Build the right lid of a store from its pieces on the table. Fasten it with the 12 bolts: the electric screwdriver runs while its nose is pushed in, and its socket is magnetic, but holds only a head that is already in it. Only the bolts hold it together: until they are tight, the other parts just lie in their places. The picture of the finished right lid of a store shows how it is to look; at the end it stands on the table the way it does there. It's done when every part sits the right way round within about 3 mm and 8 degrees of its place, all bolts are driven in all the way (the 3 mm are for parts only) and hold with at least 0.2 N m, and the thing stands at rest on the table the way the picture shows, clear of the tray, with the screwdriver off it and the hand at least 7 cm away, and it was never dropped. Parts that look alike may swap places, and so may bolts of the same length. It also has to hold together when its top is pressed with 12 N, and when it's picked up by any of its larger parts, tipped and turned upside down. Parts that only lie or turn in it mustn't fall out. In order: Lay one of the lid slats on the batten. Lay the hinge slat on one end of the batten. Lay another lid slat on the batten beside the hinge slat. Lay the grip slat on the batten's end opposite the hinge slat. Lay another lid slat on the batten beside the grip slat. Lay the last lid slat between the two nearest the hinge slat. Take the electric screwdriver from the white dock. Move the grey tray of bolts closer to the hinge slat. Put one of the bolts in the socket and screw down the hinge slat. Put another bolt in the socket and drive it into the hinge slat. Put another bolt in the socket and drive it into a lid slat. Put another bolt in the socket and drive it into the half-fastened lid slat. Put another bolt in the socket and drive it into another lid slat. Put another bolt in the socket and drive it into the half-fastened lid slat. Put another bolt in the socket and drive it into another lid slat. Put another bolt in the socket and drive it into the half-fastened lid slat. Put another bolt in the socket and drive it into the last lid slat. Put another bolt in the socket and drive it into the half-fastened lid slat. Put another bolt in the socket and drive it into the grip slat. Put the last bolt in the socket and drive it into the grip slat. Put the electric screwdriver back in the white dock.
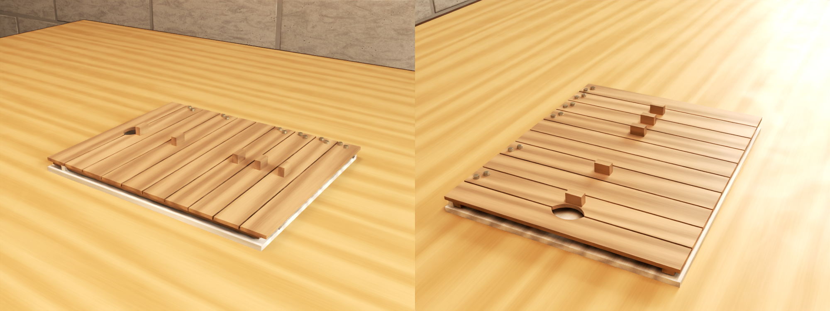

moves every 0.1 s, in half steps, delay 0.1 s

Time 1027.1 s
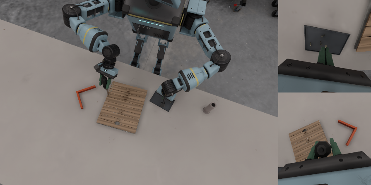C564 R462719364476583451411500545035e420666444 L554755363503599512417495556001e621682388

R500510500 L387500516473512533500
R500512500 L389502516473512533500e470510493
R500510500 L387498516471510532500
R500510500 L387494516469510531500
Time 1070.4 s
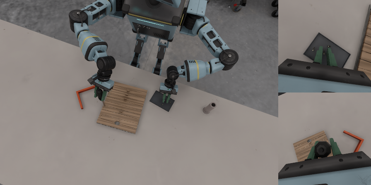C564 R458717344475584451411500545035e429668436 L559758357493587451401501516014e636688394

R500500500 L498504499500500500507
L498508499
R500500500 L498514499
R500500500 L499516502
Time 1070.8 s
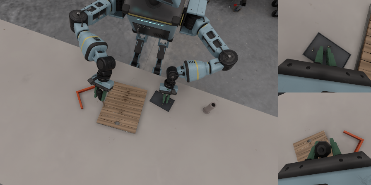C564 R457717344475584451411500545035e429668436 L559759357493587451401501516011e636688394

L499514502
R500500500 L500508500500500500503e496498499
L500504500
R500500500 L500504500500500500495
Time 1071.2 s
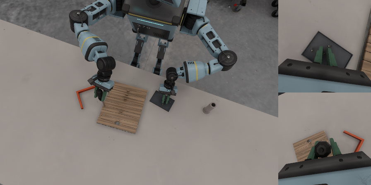C564 R457717344475584451411500545035e429668436 L558761357493587451401501516014e635689394

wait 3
R502498501
hold
R500500500
hold
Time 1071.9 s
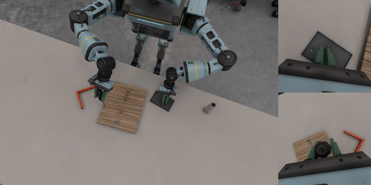C564 R458718344475584451411500545035e429668436 L558761357492587450401500516009e635689394

R500500500 L503504499500500500491
hold
hold
hold
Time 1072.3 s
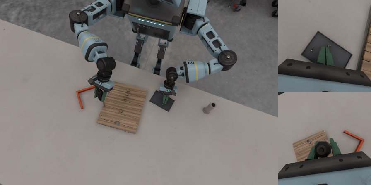C564 R457718344476584451411500545035e429668436 L558761357492586450401500516001e635689394

L501500498
L500490500
L500480500
L500472500
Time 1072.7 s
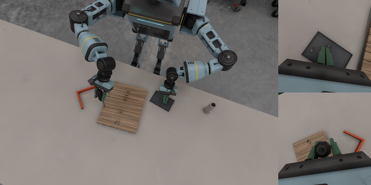C564 R457718344476584451411500545035e429668436 L558760357492587451401500516001e635688394

L500476500
hold
hold
hold
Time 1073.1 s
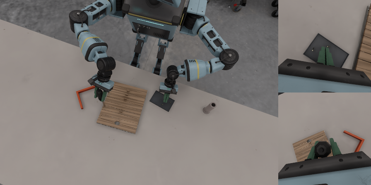C564 R457718344475584451411500545035e429668436 L558756357492587450401500516001e636686394

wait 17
R502500501
R502502501
hold
R499500502
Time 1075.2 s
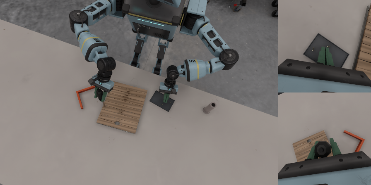C564 R458718344475584451411500545035e429668436 L558756357492587450401500516001e636686394

R499500502
hold
R502500501
hold
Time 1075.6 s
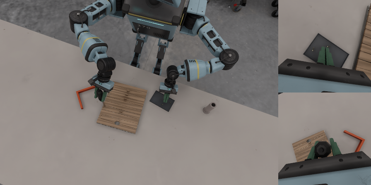C564 R457719344476584451411500545035e429669436 L558756357492587450401500516001e636686394

hold
hold
R500500500
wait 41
L500498500502498501500
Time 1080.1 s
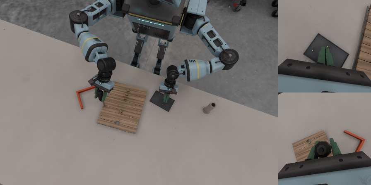C564 R458719344475584451411500545035e429669436 L558756357492587450401500516001e636686394

R500502500 L496490500503496503500
R500506500 L483486500505492508500
R500508500 L455490500511480521500
R500512500 L427496501518468532500
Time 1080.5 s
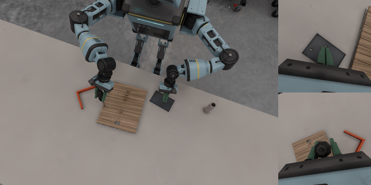C564 R458719344475583451411500545035e429669436 L556754357490588453401495511001e635686394

L411498499524460539500e452516480
R500510500 L406500499527456542500
L406500499529454543500
L406500499531456542500
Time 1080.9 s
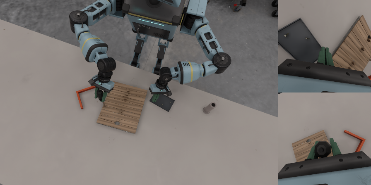C564 R458720344475583451411500545035e429669436 L537754357477590464408468477001e626690390

L408498500533456538500
L408496500535456537500e446526491
R500510500 L408496500539456534500
L406496499539456532500
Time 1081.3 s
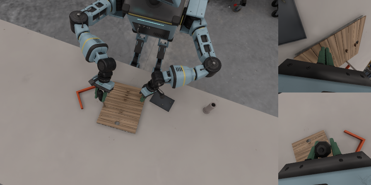C564 R458720344475583451411500545035e429669435 L517753357461589477434456439001e614696387

L406498501542458531500
L406498501545458528500
L406496499546458526500e428524503
Re500498500 L408496500545460523500
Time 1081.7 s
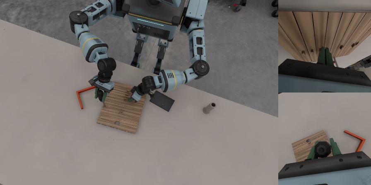C564 R458720344475583451411500545035e429669436 L496753357448585491467470410001e600703387

L416496501544464521500
R500510500 L430500499539470517500
L455514500526480510500
L475518499512490507500
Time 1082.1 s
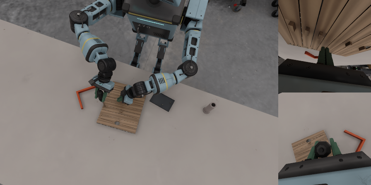C564 R458720344475583450411500545035e429669436 L479753357437578501494497400001e585707389

L490522498505496504500
L498522499
L501514498
L500508500
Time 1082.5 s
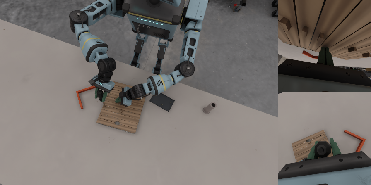C564 R458720344475583450410500545035e429669436 L477757357435576502497500400001e581710391

hold
hold
L500506500501500498500
R500510500
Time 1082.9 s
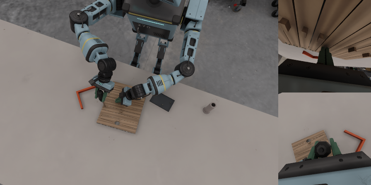C564 R458720344475583450411500545035e429669436 L477757357435576502497500400001e581711391

hold
hold
hold
hold
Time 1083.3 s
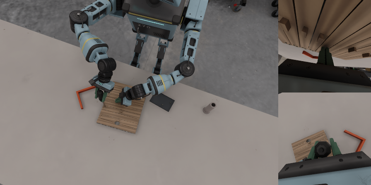C564 R458721344475583450411500545035e429669436 L477757357436576502497500400001e581711391

hold
R498510499
hold
hold
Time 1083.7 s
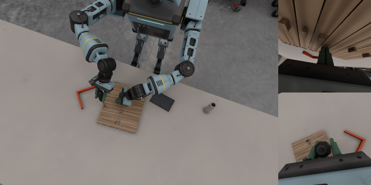C564 R458721344475583450410500545035e429669436 L477757357436576502497500400001e581711391

hold
R500510500
hold
hold
